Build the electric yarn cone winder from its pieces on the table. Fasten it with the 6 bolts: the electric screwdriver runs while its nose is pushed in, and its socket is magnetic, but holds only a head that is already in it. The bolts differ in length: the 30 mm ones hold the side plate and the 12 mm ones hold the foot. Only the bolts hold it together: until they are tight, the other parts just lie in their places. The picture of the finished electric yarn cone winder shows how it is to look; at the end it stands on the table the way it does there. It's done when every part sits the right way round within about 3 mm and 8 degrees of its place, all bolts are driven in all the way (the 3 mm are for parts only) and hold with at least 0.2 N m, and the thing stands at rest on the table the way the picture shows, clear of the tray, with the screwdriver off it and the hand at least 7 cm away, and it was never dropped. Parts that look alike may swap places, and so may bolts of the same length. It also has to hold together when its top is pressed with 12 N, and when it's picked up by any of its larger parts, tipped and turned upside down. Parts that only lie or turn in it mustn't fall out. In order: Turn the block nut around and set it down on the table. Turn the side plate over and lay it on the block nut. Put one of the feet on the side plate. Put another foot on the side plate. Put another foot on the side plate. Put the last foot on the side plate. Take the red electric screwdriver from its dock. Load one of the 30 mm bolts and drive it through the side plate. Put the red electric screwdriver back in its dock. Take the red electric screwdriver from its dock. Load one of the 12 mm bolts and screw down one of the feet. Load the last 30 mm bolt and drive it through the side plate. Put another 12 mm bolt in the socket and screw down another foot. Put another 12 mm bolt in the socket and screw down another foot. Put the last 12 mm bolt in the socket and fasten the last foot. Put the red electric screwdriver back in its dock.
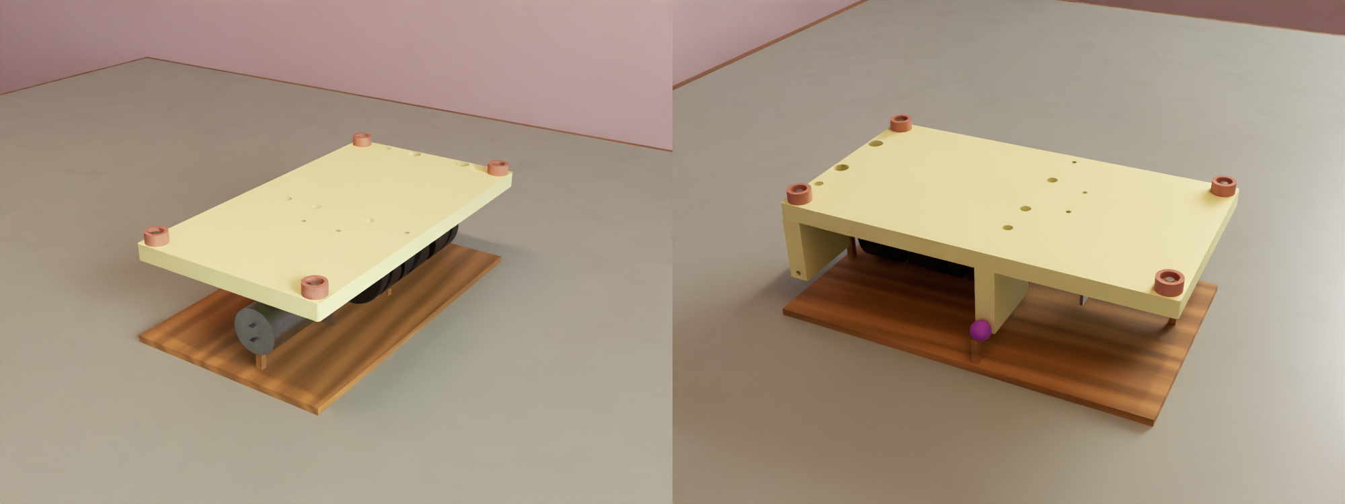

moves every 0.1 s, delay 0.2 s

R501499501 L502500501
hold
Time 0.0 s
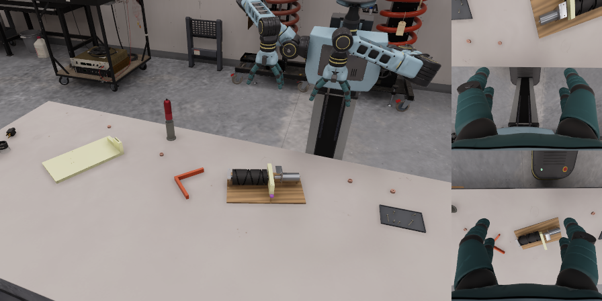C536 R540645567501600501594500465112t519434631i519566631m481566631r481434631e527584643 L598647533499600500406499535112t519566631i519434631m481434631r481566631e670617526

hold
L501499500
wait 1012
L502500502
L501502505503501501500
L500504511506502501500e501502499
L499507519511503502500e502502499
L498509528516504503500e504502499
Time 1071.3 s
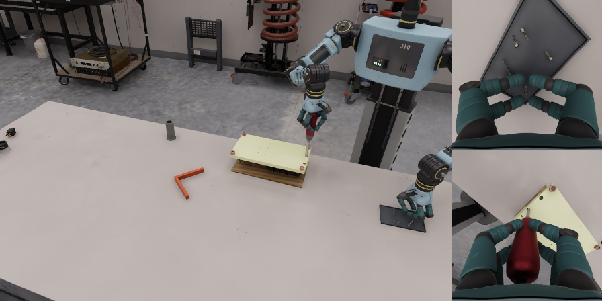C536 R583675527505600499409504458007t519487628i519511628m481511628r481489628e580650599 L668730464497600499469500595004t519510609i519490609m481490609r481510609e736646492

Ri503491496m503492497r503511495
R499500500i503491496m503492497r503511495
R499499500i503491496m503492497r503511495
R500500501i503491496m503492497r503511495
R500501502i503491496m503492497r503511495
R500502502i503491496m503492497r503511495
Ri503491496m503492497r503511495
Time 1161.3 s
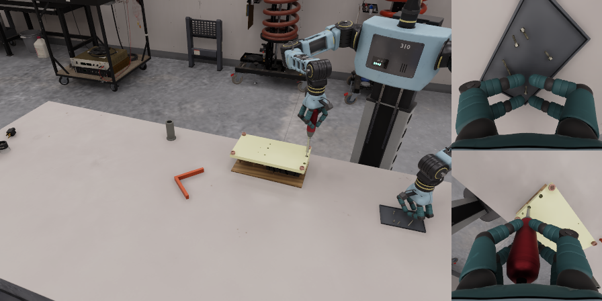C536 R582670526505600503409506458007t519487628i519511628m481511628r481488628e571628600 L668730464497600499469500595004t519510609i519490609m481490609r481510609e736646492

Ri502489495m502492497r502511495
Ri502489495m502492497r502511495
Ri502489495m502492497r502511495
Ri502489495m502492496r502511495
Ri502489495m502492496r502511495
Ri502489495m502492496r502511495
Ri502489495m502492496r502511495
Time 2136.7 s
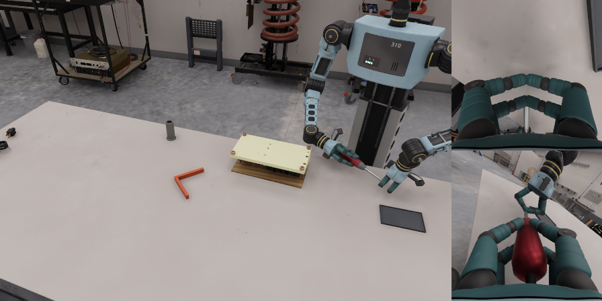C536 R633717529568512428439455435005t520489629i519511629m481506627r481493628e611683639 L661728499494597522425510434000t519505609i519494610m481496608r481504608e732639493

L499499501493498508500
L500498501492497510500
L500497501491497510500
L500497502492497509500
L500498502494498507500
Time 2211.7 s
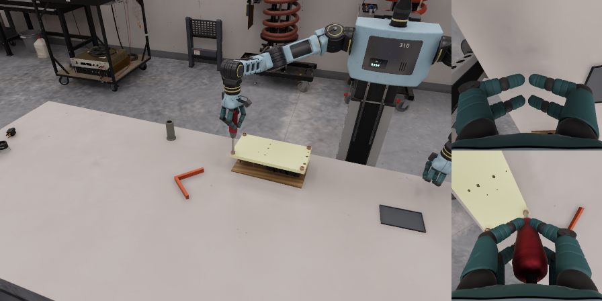C536 R507674532503600492429497430005t520489629i519510629m481506627r481493628e551633596 L698720498482598509454500411004t519510609i519490609m481490609r481510609e771634522

hold
hold
R500506501
hold
hold
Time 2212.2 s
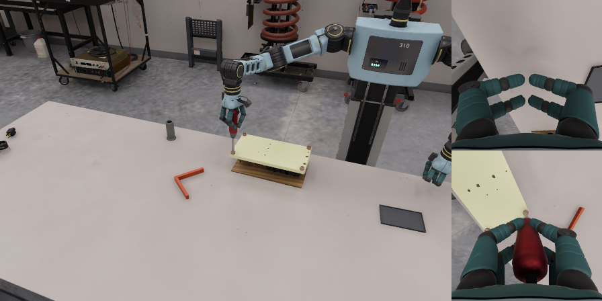C536 R507674532503600492429497430005t520489629i519510629m481506627r481493628e551633596 L698720498482598509454500411004t519510609i519490609m481490609r481510609e771634522

R500505501
hold
hold
R500506501
hold
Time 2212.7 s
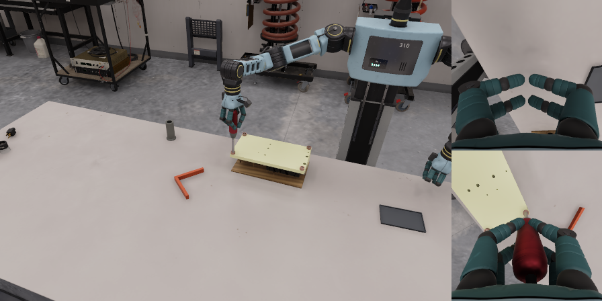C536 R507674532503600492429497430005t520489629i519510629m481506627r481493628e551633596 L698720498482598509454500411004t519510609i519490609m481490609r481510609e771634522

hold
hold
R500505501
Ri500485493
hold
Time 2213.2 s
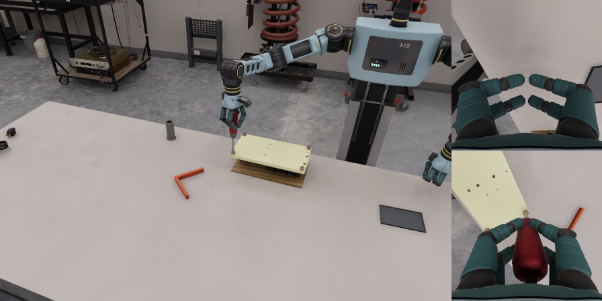C536 R507675532503600492429497430005t520489629i519510629m481506627r481494628e551633596 L698720498482598509454500411004t519510609i519490609m481490609r481510609e771634522

hold
hold
Re514526482
hold
hold
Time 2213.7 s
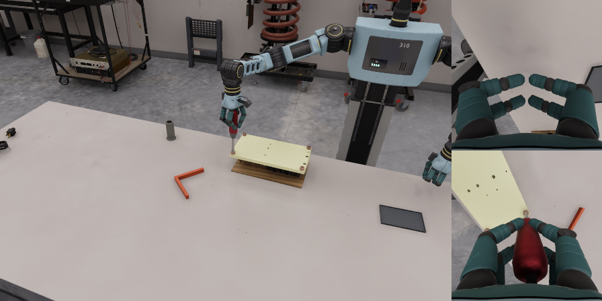C536 R507674532503600492429496430005t520489629i519510629m481506627r481494628e552634595 L698720498482598509454500411004t519510609i519490609m481490609r481510609e771634522

hold
hold
hold
hold
R500505501
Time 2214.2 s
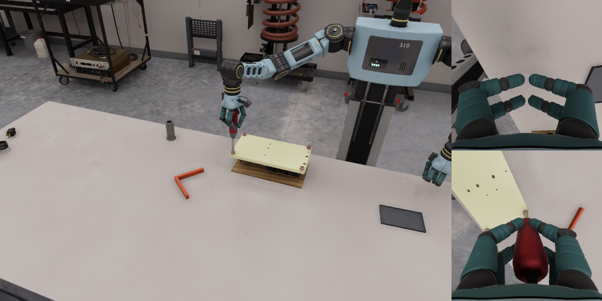C536 R507675532503600492429497430005t520489629i519510629m481506627r481494628e555639592 L698720498482598509454500411004t519510609i519490609m481490609r481510609e771634522

hold
hold
hold
hold
hold
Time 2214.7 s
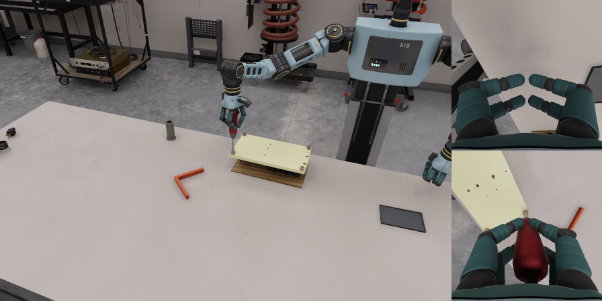C536 R507675532503600492429497430005t520489629i519510629m481506627r481494628e555639592 L698720498482598509454500411004t519510609i519490609m481490609r481510609e771634522

hold
hold
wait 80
R500502501
R500490502
R500475502
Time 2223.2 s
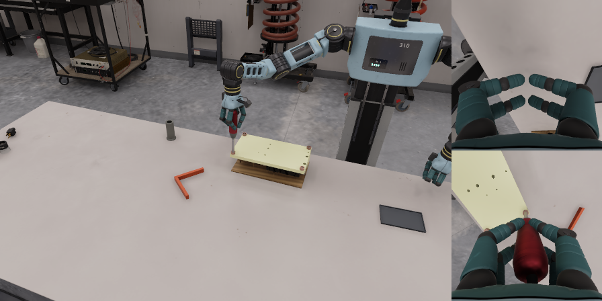C536 R507675532503600492428497430005t520489629i519510629m481506627r481494628e555639592 L698720498482598509454500411004t519510609i519490609m481490609r481510609e771634522

R501457502
R502444502
R504454502
R503473502
hold
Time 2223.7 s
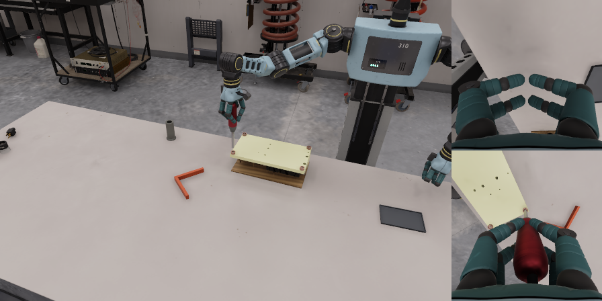C536 R506662532504600492429497430005t520489629i519511629m481506627r481493628e553633590 L697720498482598509454500411004t519510609i519490609m481490609r481510609e771634522

hold
hold
hold
hold
hold
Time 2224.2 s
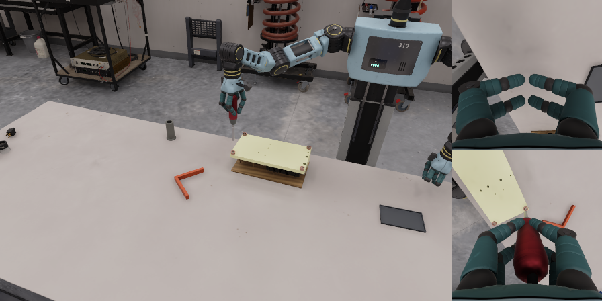C536 R506658532504600492429497430005t520489629i519511629m481506627r481493628e553632589 L697720498482598509454500411004t519510609i519490609m481490609r481510609e771634522

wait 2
B500499500
B500493500
B500483500
B500472500
B500461501
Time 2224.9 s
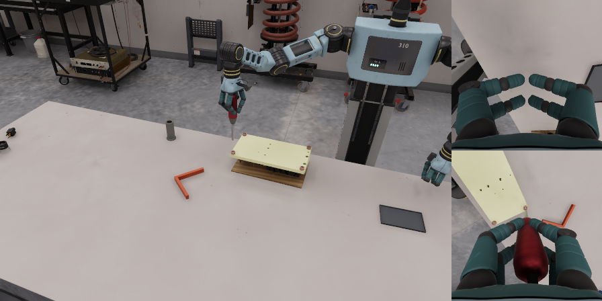C536 R505658533503600493429497430005t520489629i519511629m481506627r481493628e550632590 L695720499482598509454500411004t519510609i519490609m481490609r481510609e768634523

B500453501
B500446500
B500442500
B500440501
B500441501
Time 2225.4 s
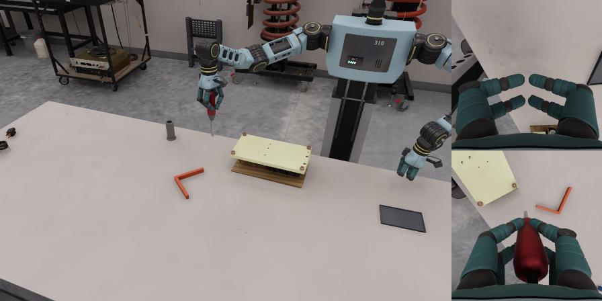C536 R479658542504600492429497430005t520489629i519511629m481506627r481493628e526632599 L670720509482598509454500411004t519510609i519490609m481490609r481510609e743634533

B500444501
B500449501
B500455500
B500464500
B500475500
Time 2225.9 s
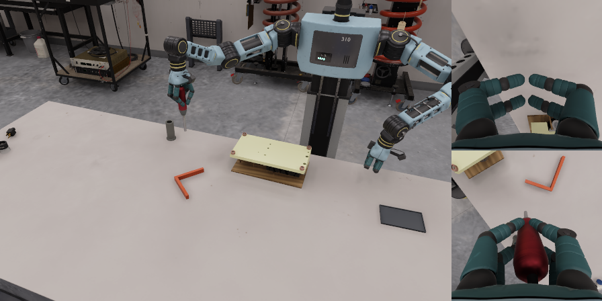C536 R451659552504600492429498430005t520489629i519511629m481506627r481493628e498632609 L642720519482598509454500411004t519510609i519490609m481490609r481510609e716634543

B500486500
hold
hold
hold
hold
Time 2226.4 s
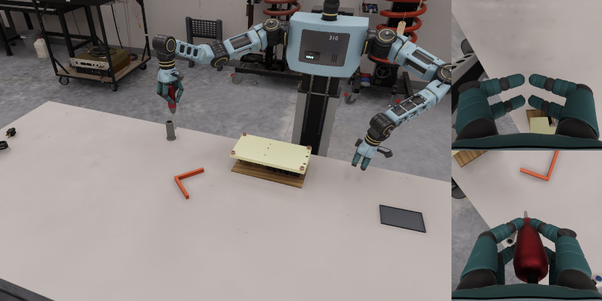C536 R445658554504600492429497430005t520489629i519511629m481506627r481493628e492632612 L636720521482598509454500411004t519510609i519490609m481490609r481510609e710634546

hold
hold
hold
hold
hold
